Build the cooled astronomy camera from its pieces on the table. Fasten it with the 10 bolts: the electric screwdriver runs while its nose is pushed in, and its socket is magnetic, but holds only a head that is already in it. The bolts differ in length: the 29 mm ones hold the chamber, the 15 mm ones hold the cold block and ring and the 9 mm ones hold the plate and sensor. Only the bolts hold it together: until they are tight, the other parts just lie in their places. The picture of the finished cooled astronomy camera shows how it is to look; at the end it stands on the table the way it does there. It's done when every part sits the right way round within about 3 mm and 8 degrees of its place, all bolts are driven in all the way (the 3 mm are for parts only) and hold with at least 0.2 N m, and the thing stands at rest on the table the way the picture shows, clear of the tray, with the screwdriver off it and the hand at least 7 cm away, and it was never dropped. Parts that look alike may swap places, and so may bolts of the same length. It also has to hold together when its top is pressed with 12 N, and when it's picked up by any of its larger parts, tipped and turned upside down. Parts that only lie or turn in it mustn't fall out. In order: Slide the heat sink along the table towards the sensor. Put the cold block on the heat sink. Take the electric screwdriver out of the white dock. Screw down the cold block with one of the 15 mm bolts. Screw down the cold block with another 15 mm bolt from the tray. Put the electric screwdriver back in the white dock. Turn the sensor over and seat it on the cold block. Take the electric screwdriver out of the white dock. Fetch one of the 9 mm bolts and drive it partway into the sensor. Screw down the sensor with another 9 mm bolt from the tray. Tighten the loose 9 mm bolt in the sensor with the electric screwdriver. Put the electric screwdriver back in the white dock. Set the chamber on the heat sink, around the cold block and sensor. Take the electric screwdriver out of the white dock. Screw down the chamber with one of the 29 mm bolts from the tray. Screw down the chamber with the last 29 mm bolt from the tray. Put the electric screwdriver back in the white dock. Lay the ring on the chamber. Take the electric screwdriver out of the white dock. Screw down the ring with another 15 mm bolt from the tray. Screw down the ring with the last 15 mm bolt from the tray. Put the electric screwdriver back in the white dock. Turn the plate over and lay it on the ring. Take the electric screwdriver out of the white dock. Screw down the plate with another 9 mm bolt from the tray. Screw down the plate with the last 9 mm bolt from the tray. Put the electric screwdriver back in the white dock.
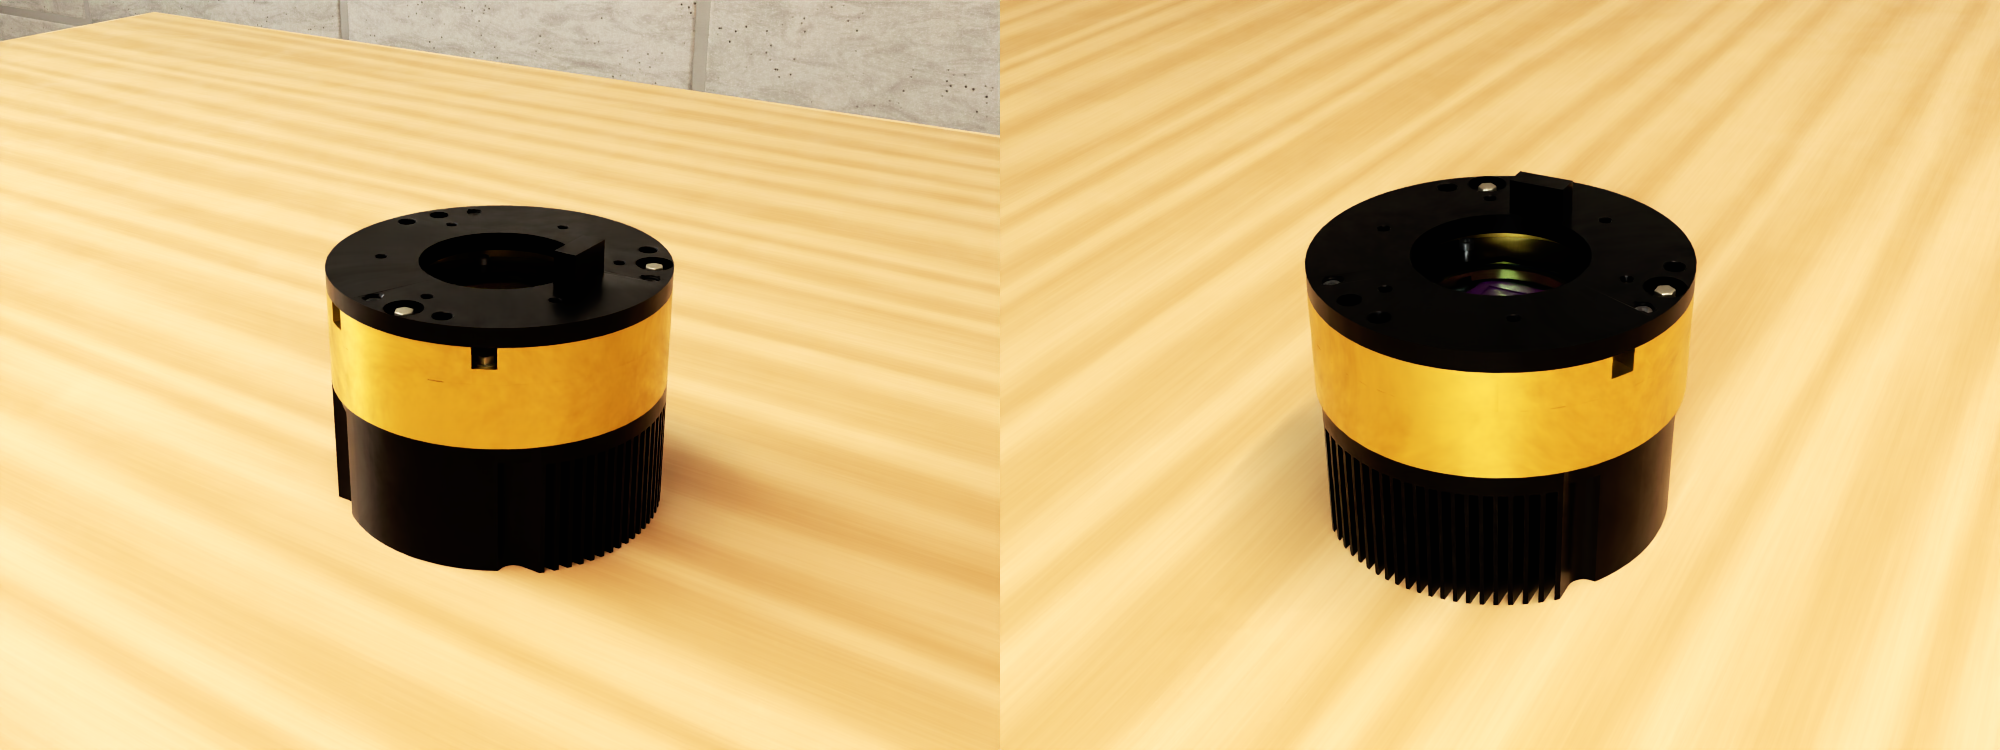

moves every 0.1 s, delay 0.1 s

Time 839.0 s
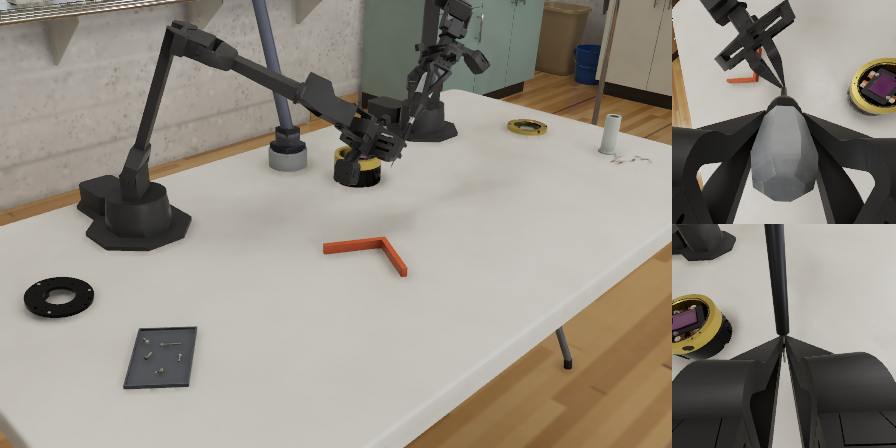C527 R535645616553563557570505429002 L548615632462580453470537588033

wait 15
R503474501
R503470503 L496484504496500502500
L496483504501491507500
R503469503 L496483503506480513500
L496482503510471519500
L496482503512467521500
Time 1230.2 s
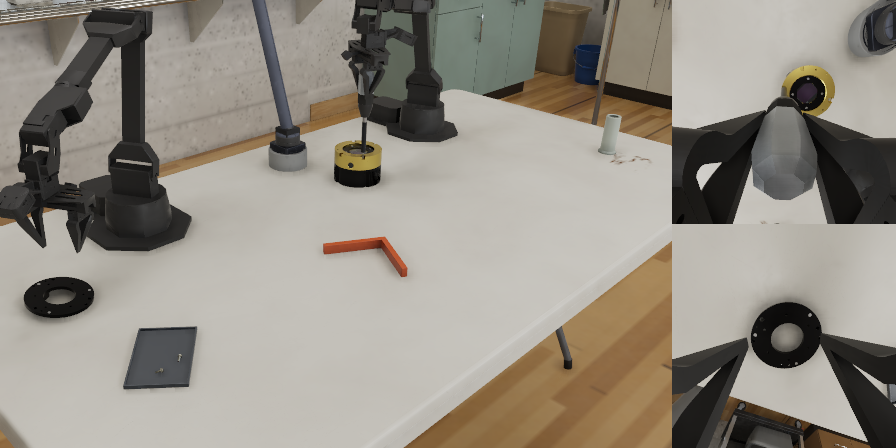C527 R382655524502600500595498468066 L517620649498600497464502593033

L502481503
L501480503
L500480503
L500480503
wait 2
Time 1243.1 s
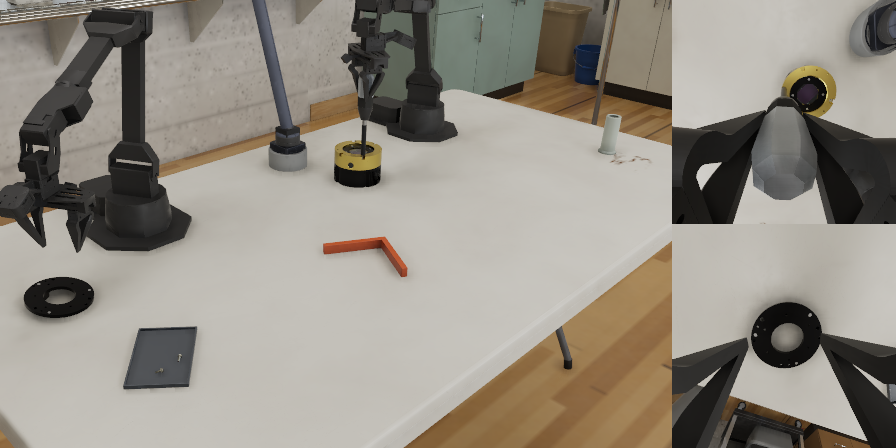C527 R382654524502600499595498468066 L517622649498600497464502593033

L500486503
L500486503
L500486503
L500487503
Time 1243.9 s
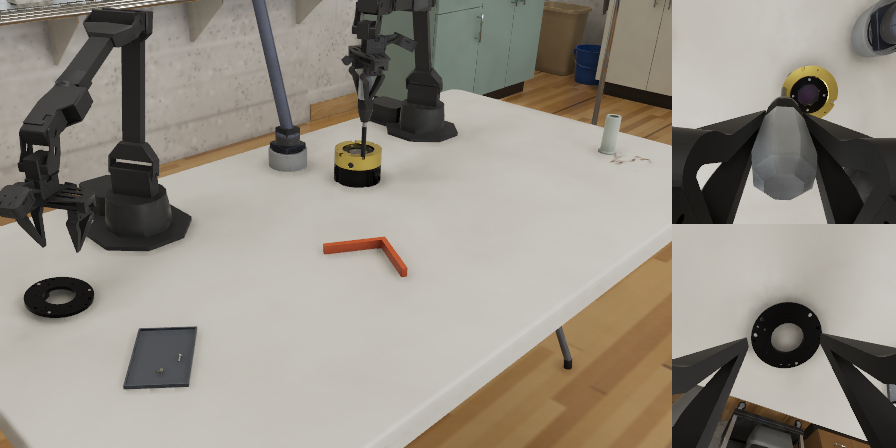C527 R382654524502600499595498468066 L517624649498600496464503593033

L500489502
L500490502
hold
hold
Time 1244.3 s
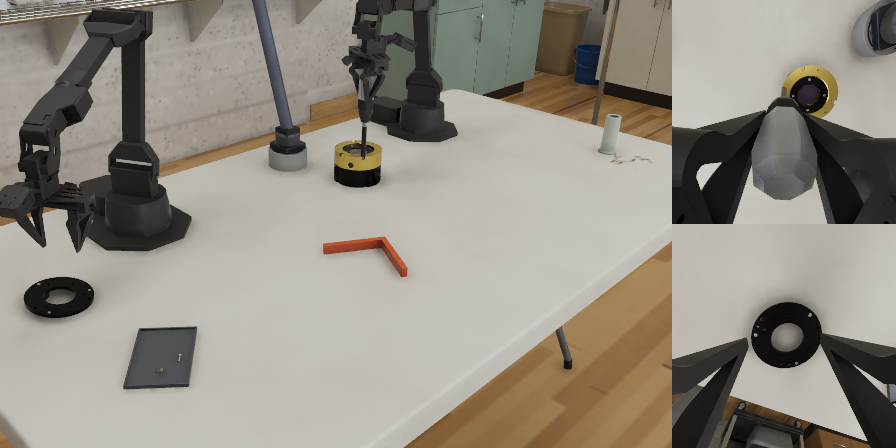C527 R382654524502600499595498468066 L517624649497600496464503593033

L499490502
hold
hold
L499491501
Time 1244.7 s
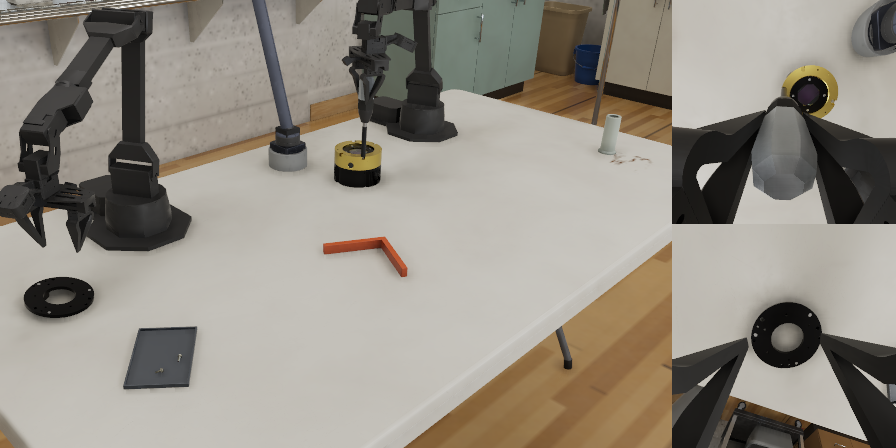C527 R382654524502600499595498468066 L517624649497600496464503593033

hold
hold
hold
L499491501
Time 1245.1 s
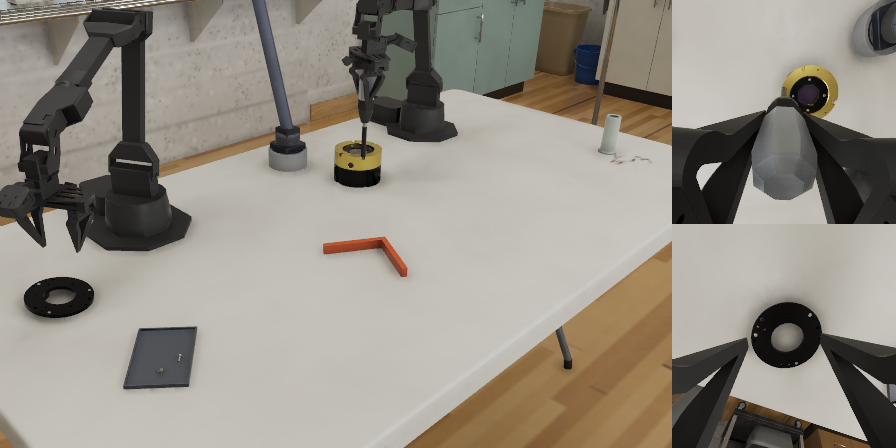C527 R382654524502600499595498468066 L517624649497600495464503593033

hold
hold
L499491501
hold
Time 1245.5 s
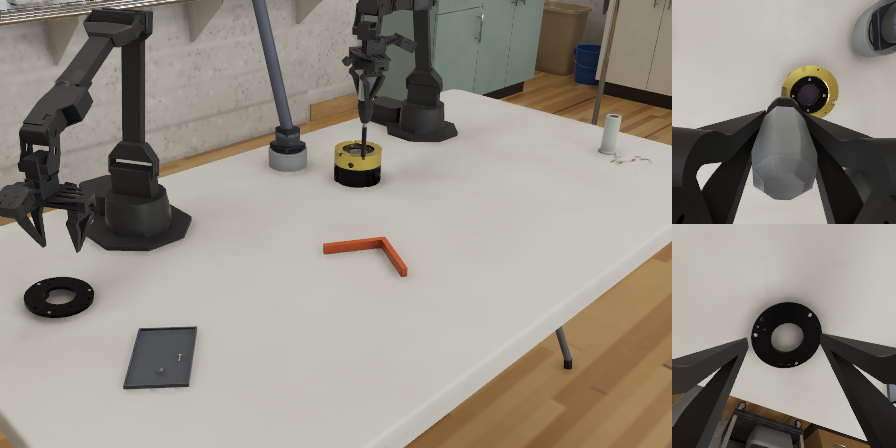C527 R382654524502600499595498468066 L517624649497600495464503593033

L499491501
hold
L499491501
hold
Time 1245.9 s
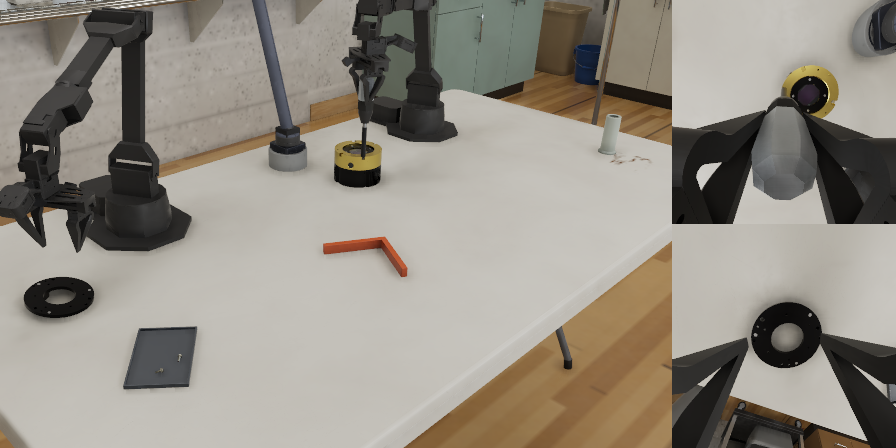C527 R382654524502600499595498468066 L517624649497600495464503593033

L499491501
hold
L499491501
hold
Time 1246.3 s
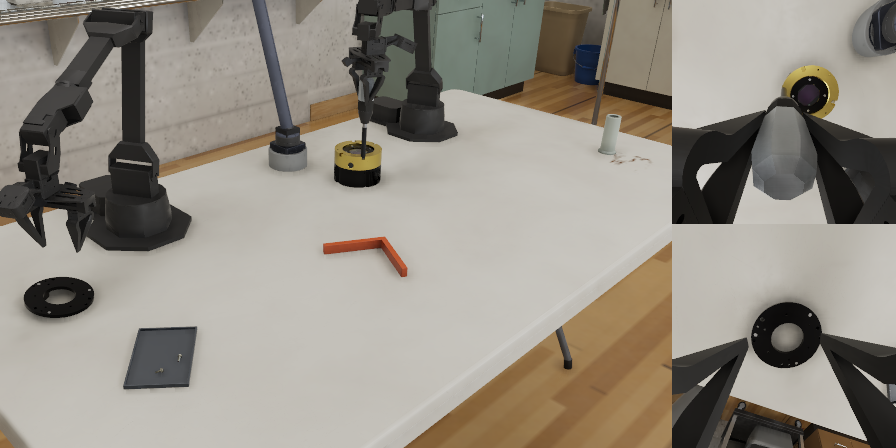C527 R382654524502600499595498468066 L517624649497600495464503593033

L499491501
hold
L499492501
hold
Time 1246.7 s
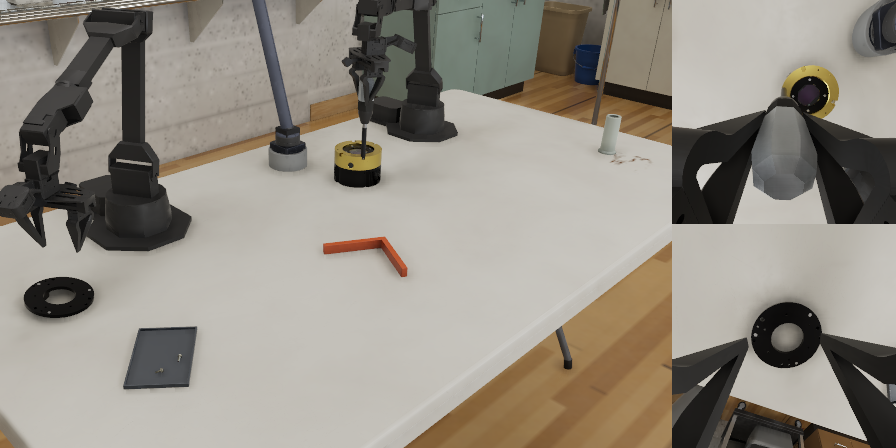C527 R382654524502600499595498468066 L517625649497600495464503593033

hold
L499491501
hold
hold
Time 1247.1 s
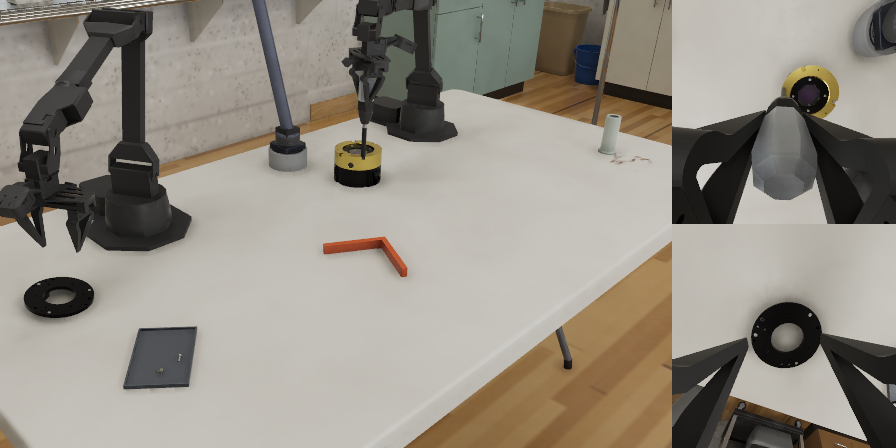C527 R382654524502600499595498468066 L517625649497600495464503593033

hold
L499492501
hold
hold
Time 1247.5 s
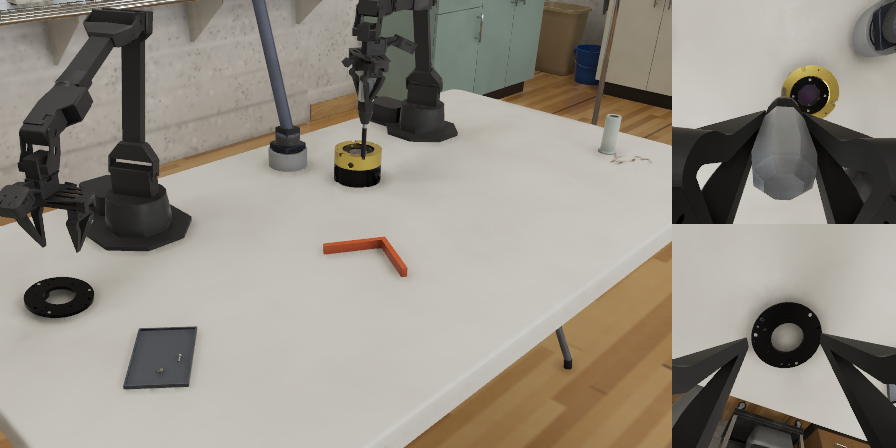C527 R382654524502600499595498468066 L517625649497600495464503593033

hold
hold
hold
L499492501
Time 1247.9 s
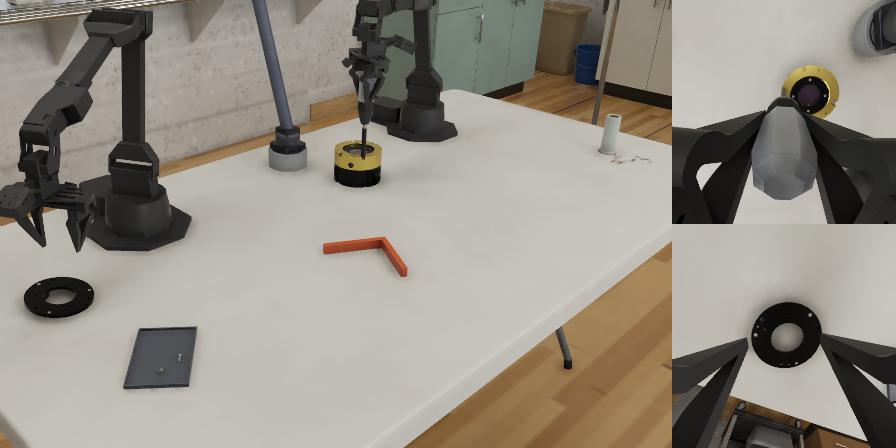C527 R382654524502600499595498468066 L517625649497600495464503593033

hold
hold
hold
hold
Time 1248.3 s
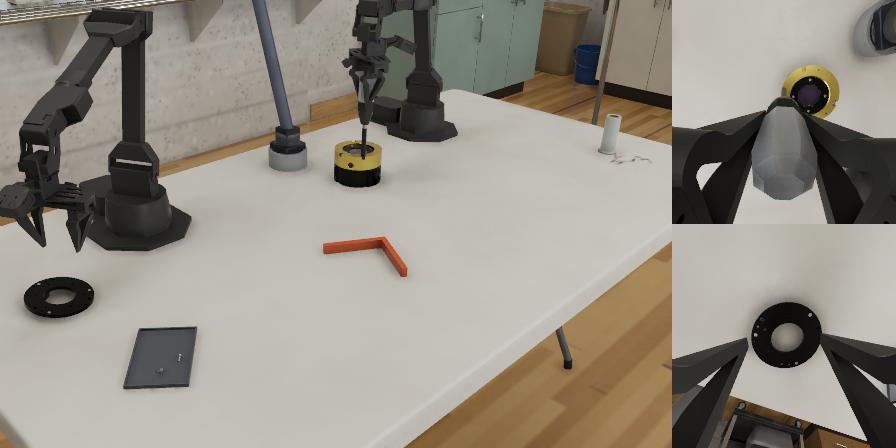C527 R382654524502600499595498468066 L517625649497600495464503593033

hold
hold
L499492501
hold
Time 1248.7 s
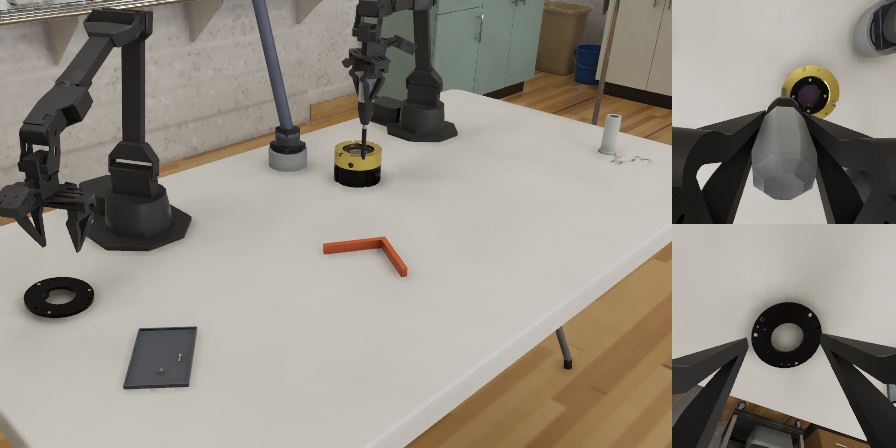C527 R382654524502600499595498468066 L517625649497600495464503593033

hold
hold
L499492501
hold
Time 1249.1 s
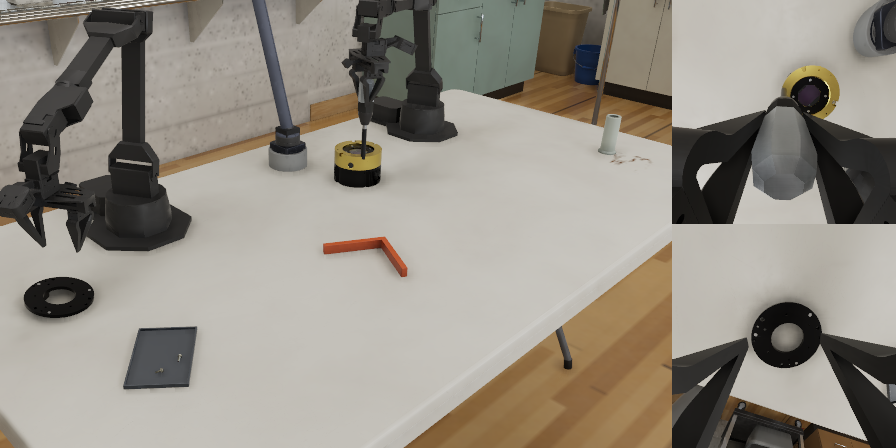C527 R382654524502600499595498468066 L517625649497600495464504593033

hold
hold
hold
hold
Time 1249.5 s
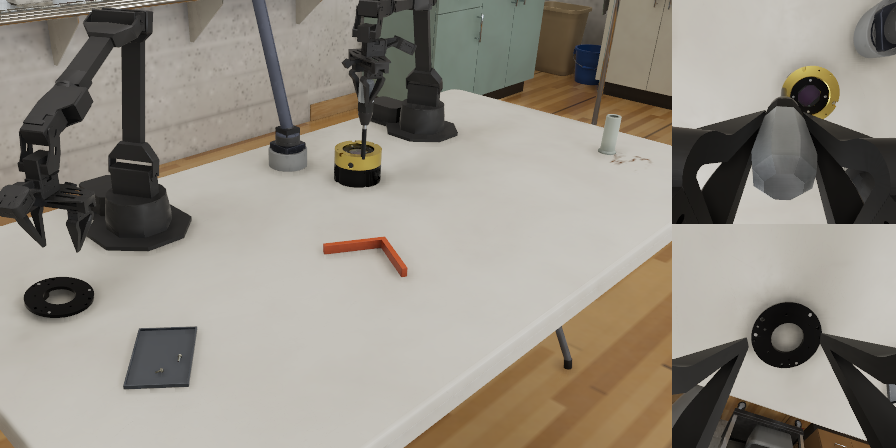C527 R382654524502600499595498468066 L517625649497600495463504593033

L499492501
hold
hold
hold
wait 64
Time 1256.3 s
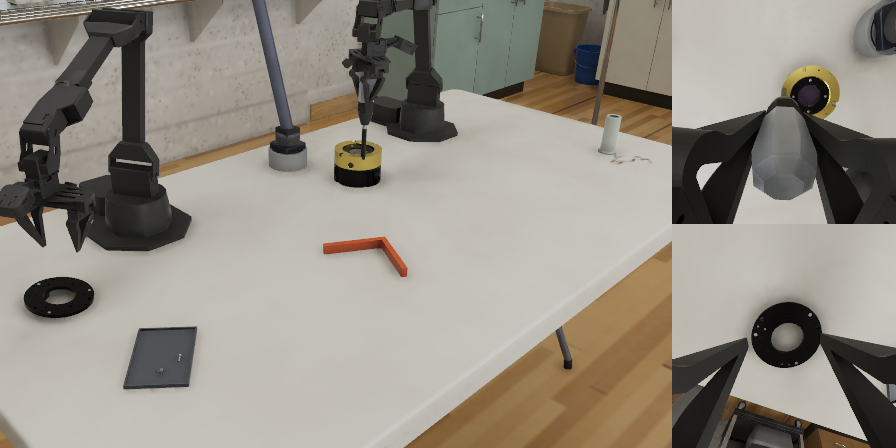C527 R382654524502600499595498468066 L517625649497600495463504593033

hold
hold
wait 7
L499490500
L498487499
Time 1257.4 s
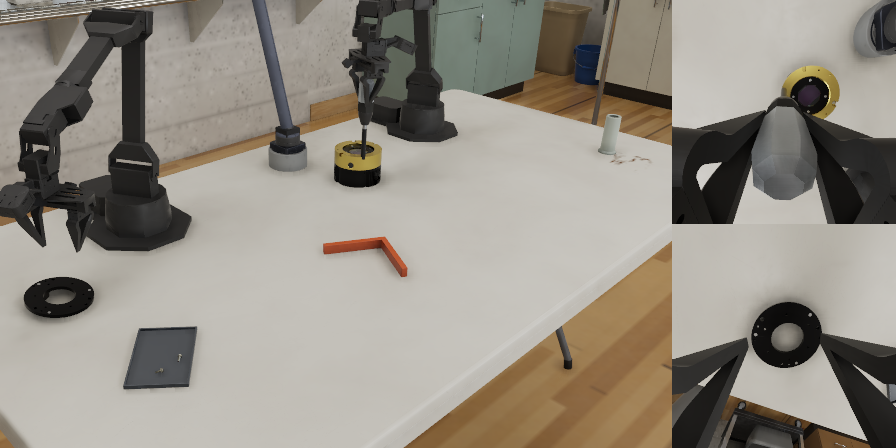C527 R382654524502600499595498468066 L517625649497600495463504593033

L499481498498500501500
L500475498
L504469496498498501500
L512466494497495501500
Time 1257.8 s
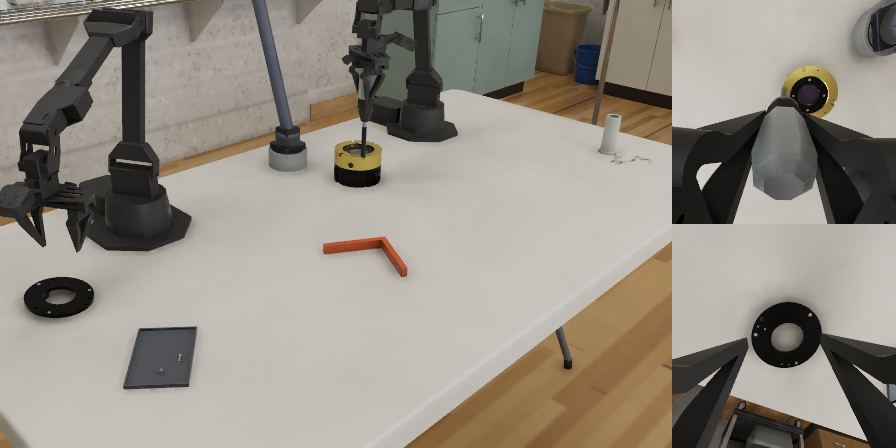C527 R382654524502600499595498468066 L517622649497600495463503593033

L522468490497492501500
L534472485497488502500
L545477481497485502500
L555482479497481502500
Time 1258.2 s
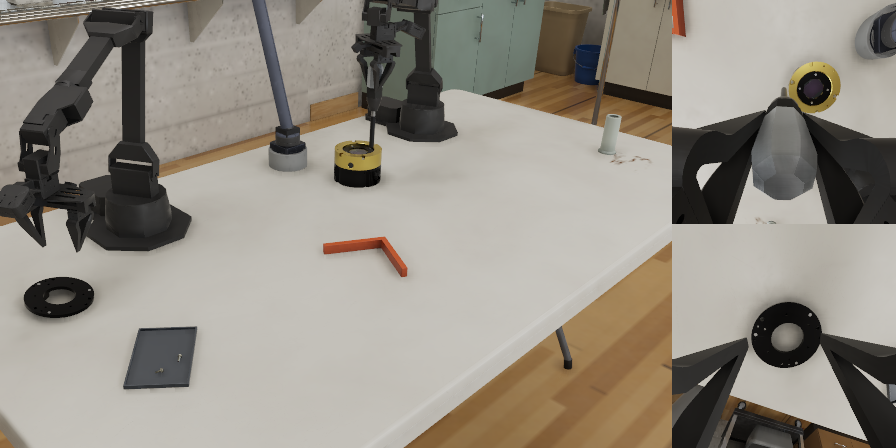C527 R382654524501600499595498468066 L523615646497600494456504590033

L562485479497479501500
L566487480497477501500
L569489482497477501500
L572489485497477501500
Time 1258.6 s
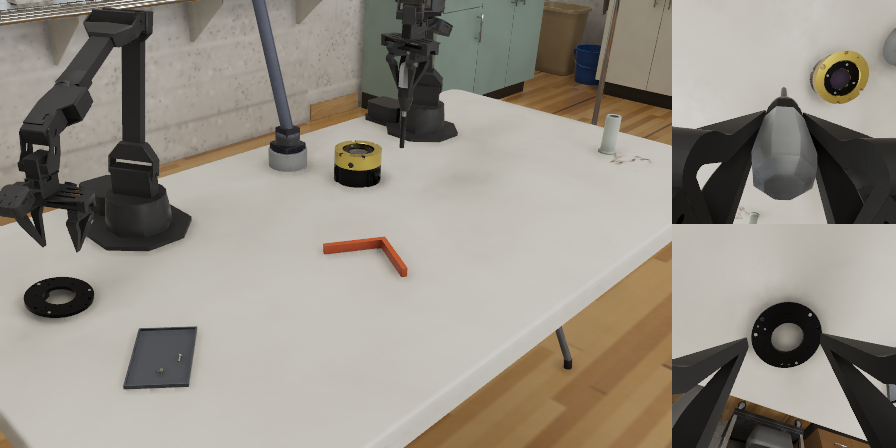C527 R382654524501600499595498468066 L542614640498600493437504578033

L574490488497477501500
L574490491497477501500
L573491494497477501500
L571490498496477501500
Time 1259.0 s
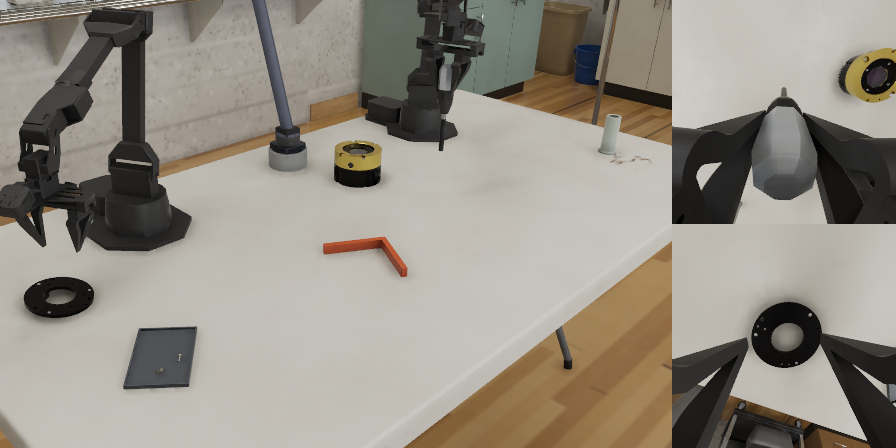C527 R382654524501600499595498468066 L564613636499600492420504560033

L570490502496478501500
L571489505496478500500
L572488508496478500500
L574486511496477500500
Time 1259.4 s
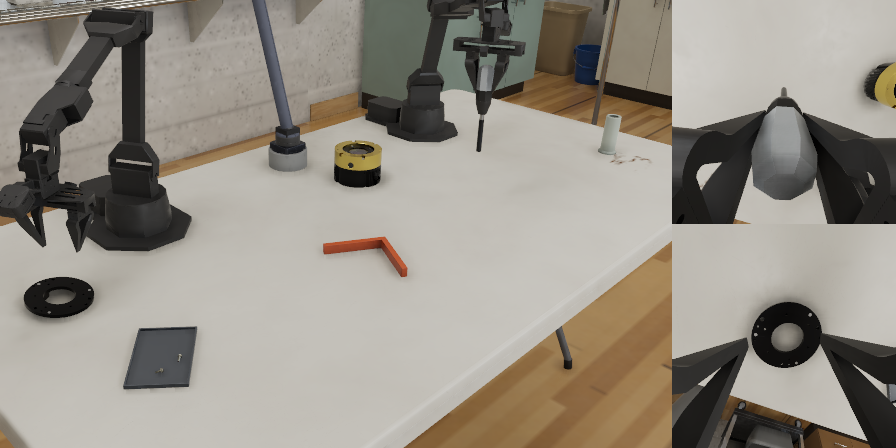C527 R382654524501600499595498468066 L586613637501600491408504540033

L573485514496478500500
L570486516496479500500
L566488519497479499500
L566489523497479499500
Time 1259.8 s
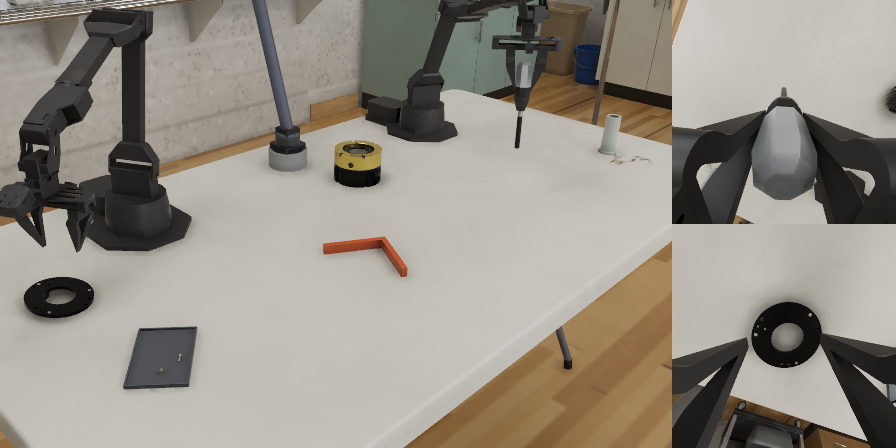C527 R382654524501600499595498468066 L608612641502599490402504517033

L565490528497478499500
L565489531496478499500
L563489534496478499500
L563489534496478498500
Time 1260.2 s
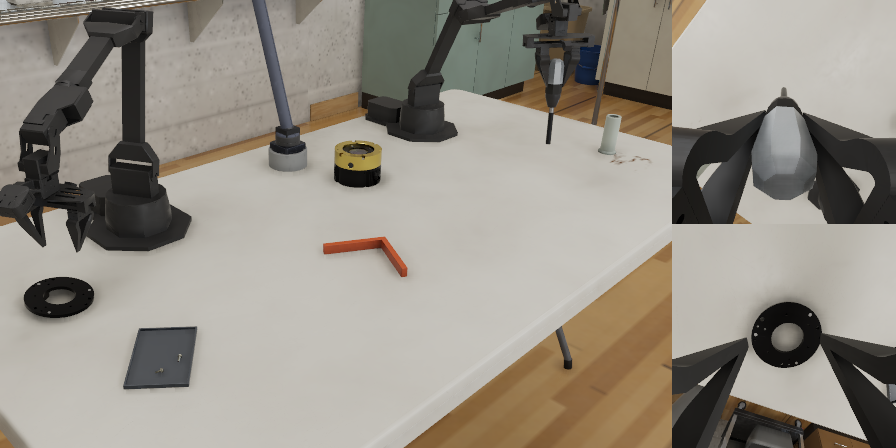C527 R382654524501600499595498468066 L628612650504599490400504494033

L562489536496478498500
L559490540497478498500
L556490545497478498500
L554489549497479498500
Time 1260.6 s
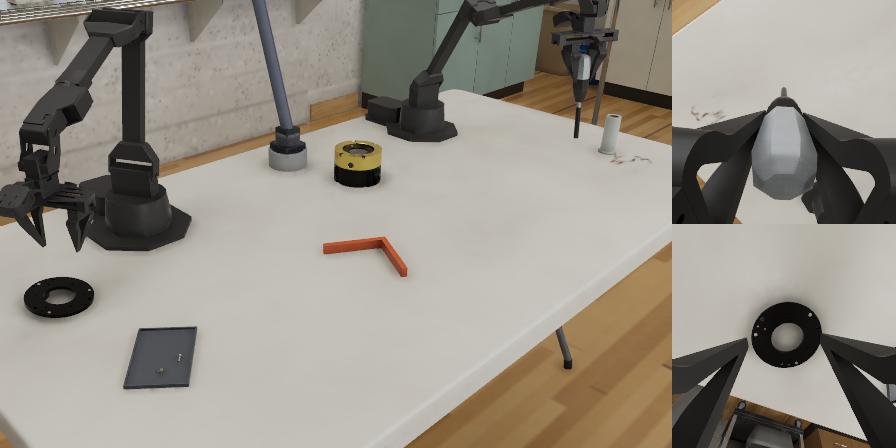C527 R382654524501600499595498468066 L646612661507599490404504471033

L552488551497479498500
L549486551497479498500
L545487552497478498500
L542488554497478497500
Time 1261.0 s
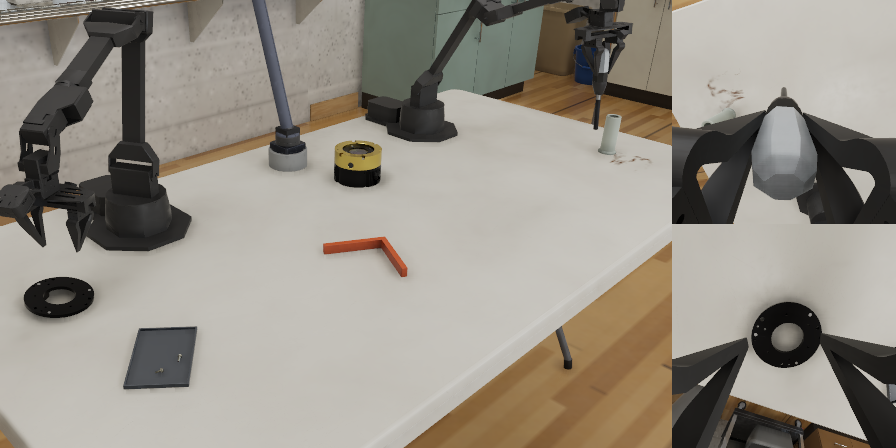C527 R382654524501600499595498468066 L662611676509599491413504451033

L540488556497479497500
L538488557497480497500
L536487558497480497500
L534487559498480497500
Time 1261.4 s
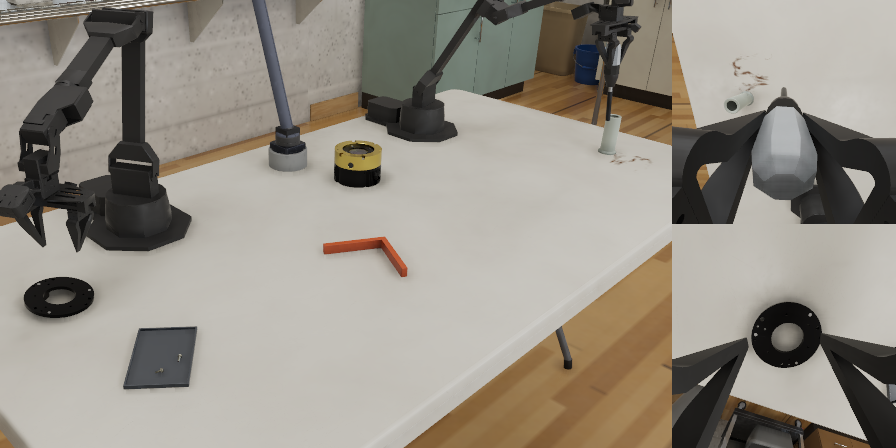C527 R382654524501600499595498468066 L674610693511599492426503433033

L531488559498480497500
L527488559498481497500
L522488552498484497500
L516488541498488497500
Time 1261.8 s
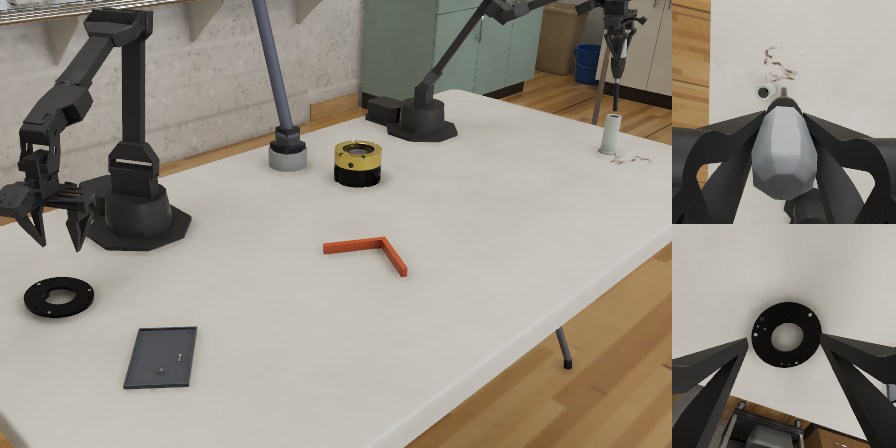C527 R382654524501600499595498468066 L684610711513599494442503419033

L510489527499492497500
hold
L502490507
L500490503
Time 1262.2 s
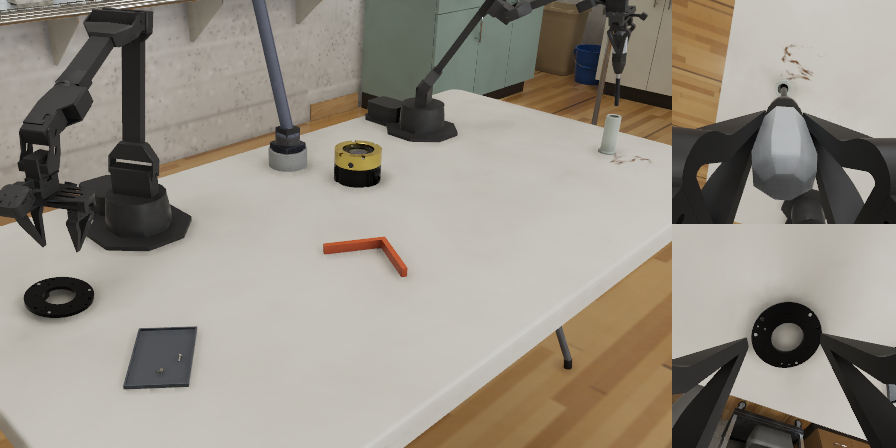C527 R382654524501600499595498468066 L687610719514599495449503414033

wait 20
L500492501499499498500
L501496501500499499500
L502502500500499500500
L503506501500500500500
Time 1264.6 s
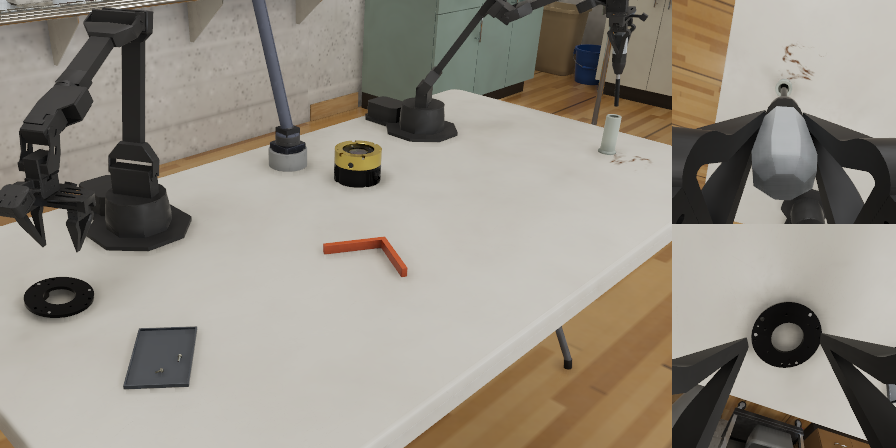C527 R382654524501600499595498468066 L687610719514599495449502414033

L503506501500500500500
L503505501500500500500
L502502501
L501498501500500499500
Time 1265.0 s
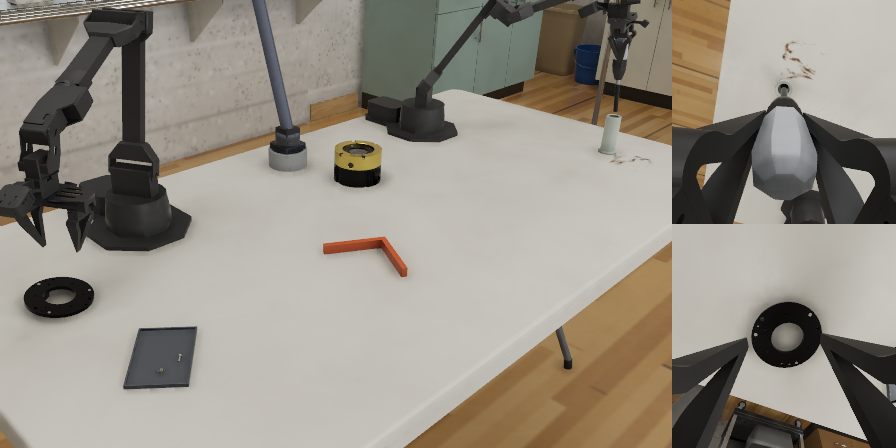C527 R382654524501600499595498468066 L688614719511599495449502414033

hold
hold
L500494501
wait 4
L501495501
L502499500500500499500
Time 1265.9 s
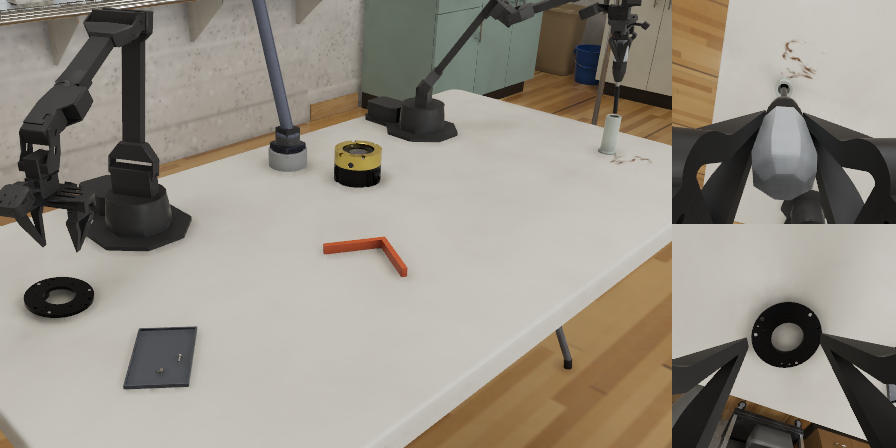C527 R382654524501600499595498468066 L689615719511599496449502414033

L503506500500500500500
L505515500500500501500
L506522500501500502500
L506527500501500503500
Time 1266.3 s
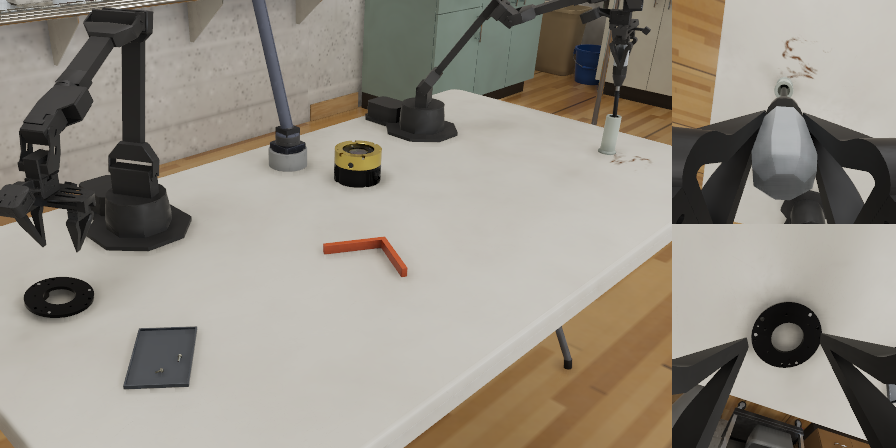C527 R382654524501600499595498468066 L689619719509600496449501414033

L505527500501500503500
L504526500501500502500
L503520501
L502507502500500498500
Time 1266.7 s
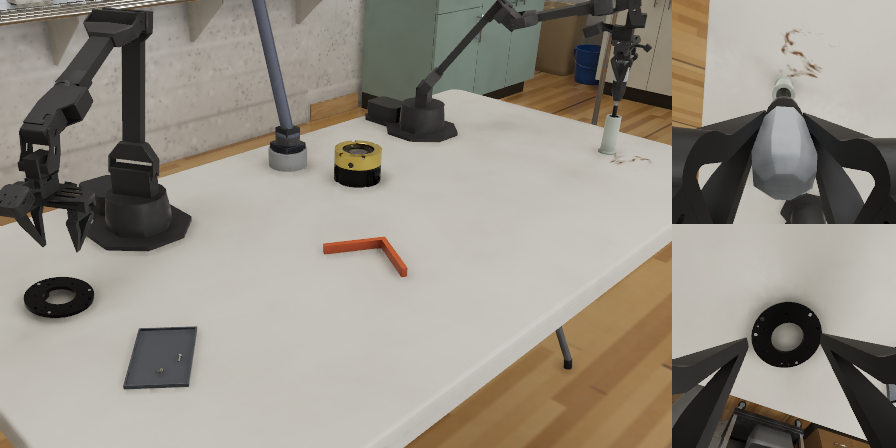C527 R382654524501600499595498468066 L691629718504600498449500414033

L500495502499500495500
L500489502
L499484502
L499478502
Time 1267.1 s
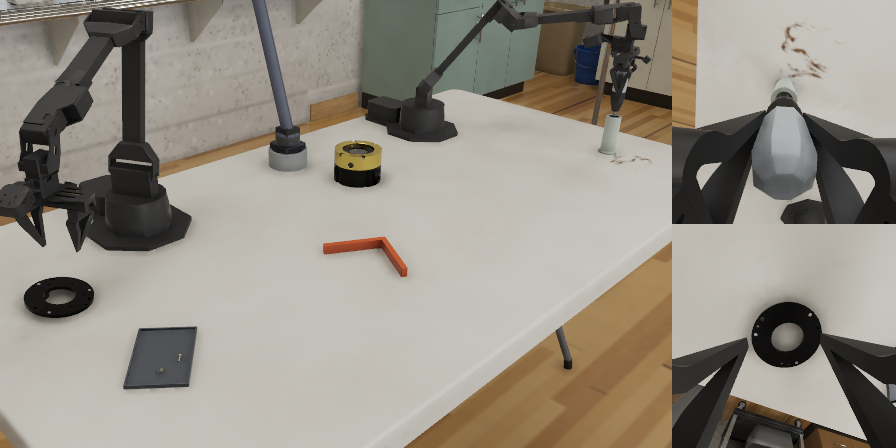C527 R382654524501600499595498468066 L691636718503600498449500414033

L499474502
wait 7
L499472501
L499474499
L499477498
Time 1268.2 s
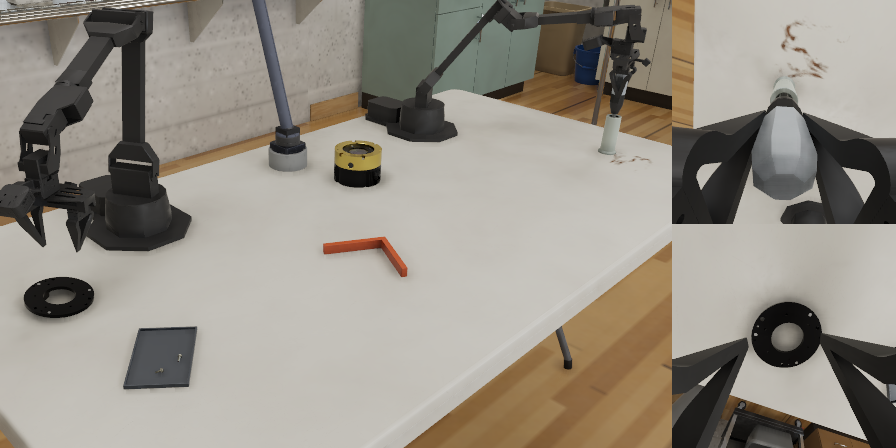C527 R382654524501600499595498468066 L691637718502600499449500414033

L499479498
L499480498
L499479498
L500477499
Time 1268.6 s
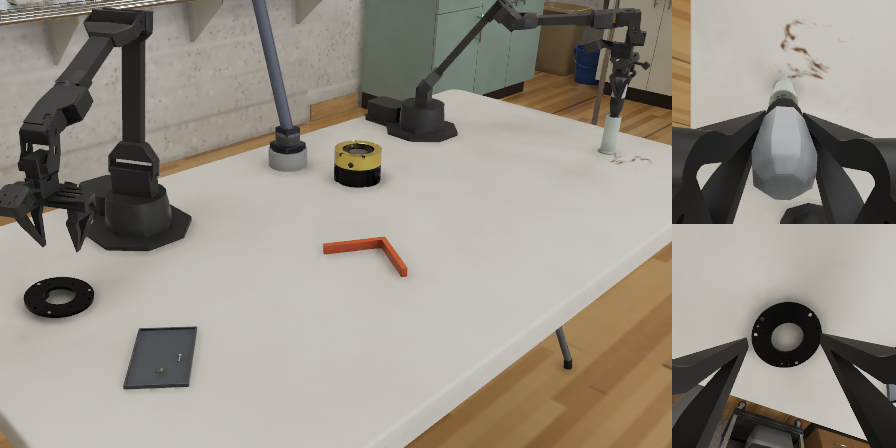C527 R382654524501600499595498468066 L691639718502600499449500414033

L500474499
hold
hold
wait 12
L500472499497500493527
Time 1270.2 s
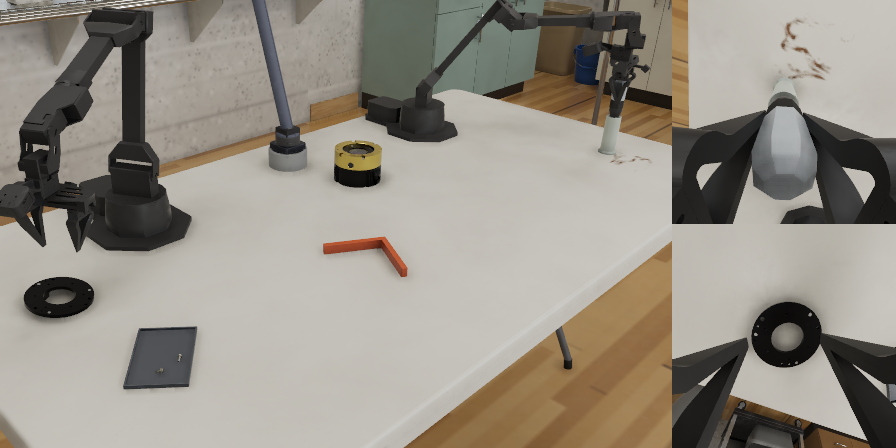C527 R382654524501600499595498468066 L692641718502600499449500414033

hold
L499472499
hold
hold
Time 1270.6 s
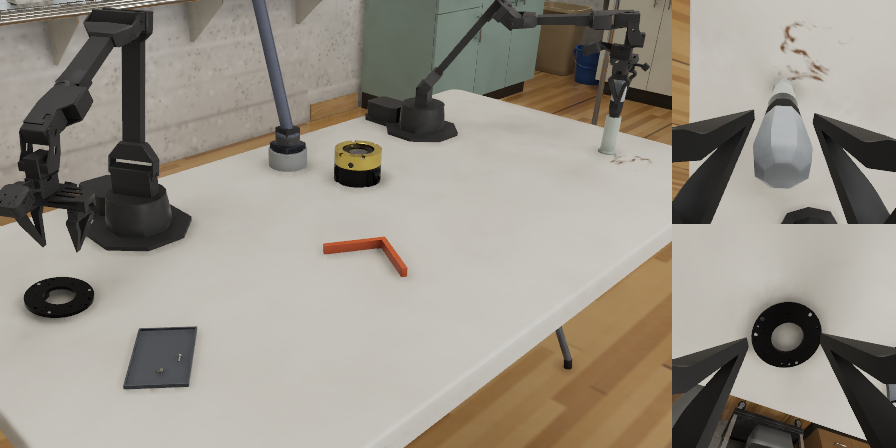C527 R382654524501600499595498468066 L692640718504600498449500414058

hold
hold
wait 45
R500496498498499501484
R500500500499490501500
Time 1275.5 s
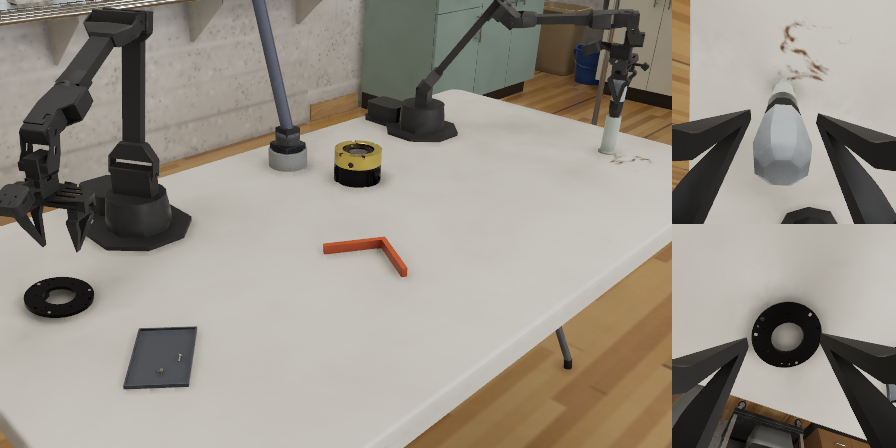C527 R382654524501600499595498468066 L691640718504600498449500414060

R501505502500478502500
R502508503501464503500
R502510504502454504500
R503510504503447504500
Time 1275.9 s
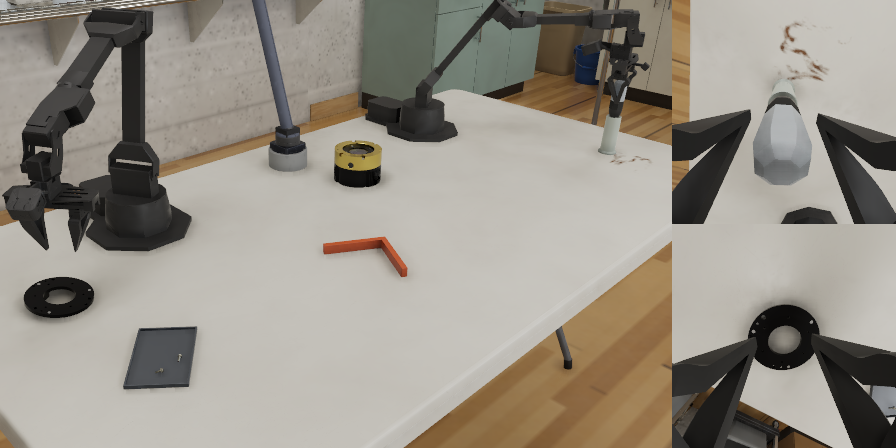C527 R383656525500600500600500493050 L691640718504600498449500414060

R503510504504443505500
R504510503504443504500
R503510502504445504500
R503511502505447503500
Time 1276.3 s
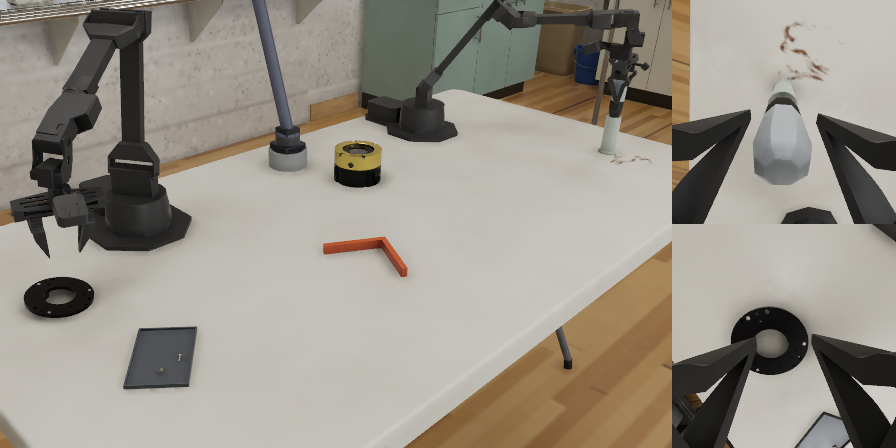C527 R383659526494600502585504553050 L691640718504600498449500414060

R503513502505449503500
R503515502504457503500
R503517501503467502500
R502516500502479502500
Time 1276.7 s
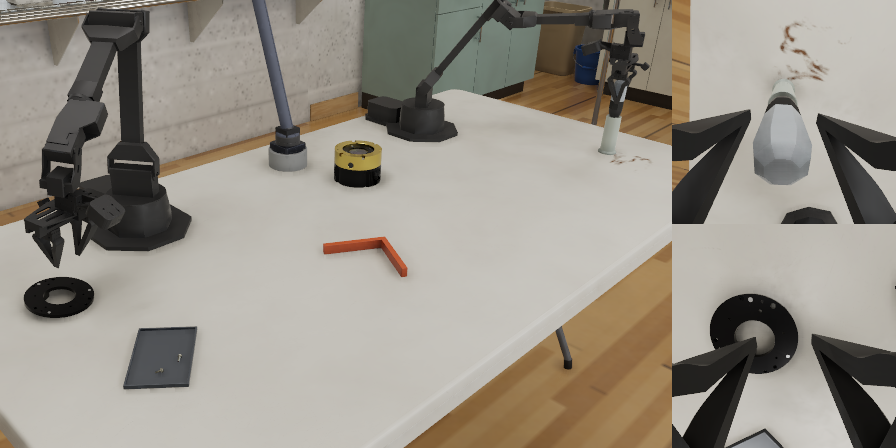C527 R384663527490599503545502589050 L691640718504600498449500414060

R501514500501488501500
hold
R500505500500497500500
hold
